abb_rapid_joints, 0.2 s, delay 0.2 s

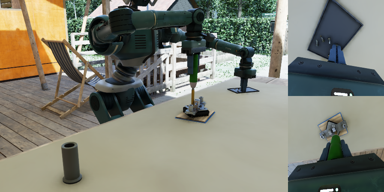R joints 102 29 -91 101 -80 92 71, 440 -83 195, 1 1 -100, 0 -100 -1, 31. L joints 57 70 -67 87 -100 81 93, 447 453 15, 0 0 -100, 98 -22 0, 3. Torso joints 314. Base. Camera 1005 -1003 379, -65 71 -26, 74 67 -1
T_ROB_R: MoveAbsJ [101.5,29.2,-91.0,100.6,-79.9,92.0,71.4], vmax, fine, tool0;
T_ROB_R: g_MoveTo 31.5;
T_ROB_L: MoveAbsJ [57.2,70.0,-66.7,87.3,-100.4,81.4,92.9], vmax, fine, tool0;
T_ROB_L: g_MoveTo 2.7;
Set_torso [314.4];
Set_base [0.0,0.0,0.0];

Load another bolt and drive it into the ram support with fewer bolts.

T_ROB_R: MoveAbsJ [101.1,29.0,-91.5,100.5,-80.2,92.0,71.5], vmax, fine, tool0;
T_ROB_R: g_MoveTo 0.0;
T_ROB_L: MoveAbsJ [57.2,69.9,-66.8,87.1,-100.4,81.5,92.8], vmax, fine, tool0;
T_ROB_L: g_MoveTo 0.2;
